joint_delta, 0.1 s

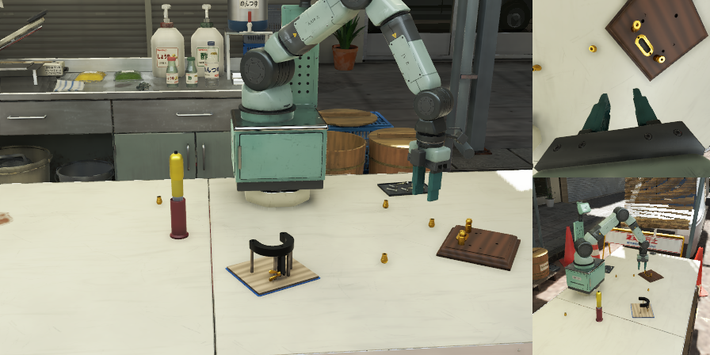R joints -47 46 -2 100 3 34 108, 350 327 131, 0 0 -100, 91 42 0, 42. Camera 1838 -210 707, -94 9 -33, 9 100 1

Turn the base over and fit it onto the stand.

R453554481409525538573500
